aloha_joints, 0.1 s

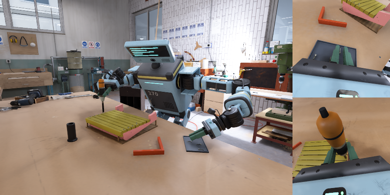R joints 110 33 -61 122 -145 95 64, 594 -111 947, 82 10 -56, 12 -99 0, 35. L joints 110 88 -92 90 -25 52 -91, 512 450 791, 46 -74 -50, -85 -53 -1, 13. Torso joints 266. Base. Camera 1240 719 1153, -78 -59 -22, -60 80 0
[1.912, 1.544, -1.606, 1.578, -0.429, 0.909, -1.585, 0.12, 1.916, 0.569, -1.057, 2.136, -2.536, 1.662, 1.115, 0.31, 0.266, 0.000, 0.000, 0.000]

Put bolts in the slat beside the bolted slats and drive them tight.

[1.913, 1.544, -1.606, 1.578, -0.430, 0.909, -1.585, 0.12, 1.917, 0.568, -1.055, 2.136, -2.534, 1.663, 1.115, 0.00, 0.266, 0.000, 0.000, 0.000]
